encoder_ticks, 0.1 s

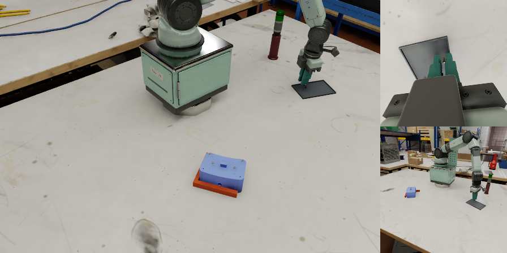R joints -73 60 -16 96 42 31 140, 218 423 36, -11 5 -99, -91 40 12, 11. Camera 875 -688 816, -59 48 -65, 63 78 0
1222,2736,1869,3141,2527,2406,3644,11

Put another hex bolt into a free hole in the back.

1224,2740,1873,3141,2530,2399,3641,11
